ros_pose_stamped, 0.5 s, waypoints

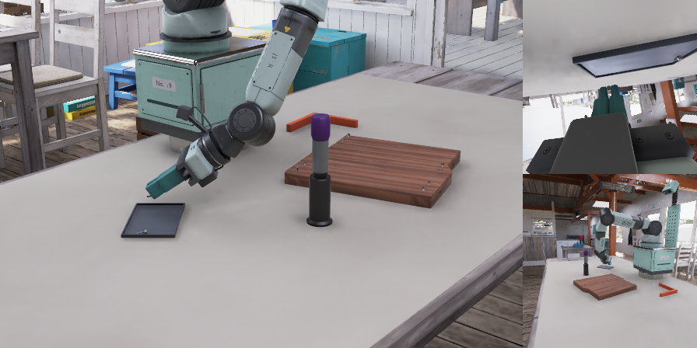R 214 -358 48, -64 -53 -56, 64 -77 0, 6. Camera 1287 -1265 583, -62 70 -34, 75 66 -1
pose: {position: {x: 0.2144, y: -0.3584, z: 0.0477}, orientation: {x: 0.831, y: 0.299, z: -0.442, w: 0.158}}
gripper: {position: 0.0060}

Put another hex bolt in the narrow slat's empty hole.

pose: {position: {x: 0.3021, y: -0.2071, z: 0.0835}, orientation: {x: 0.919, y: 0.287, z: -0.256, w: 0.082}}
gripper: {position: 0.0000}
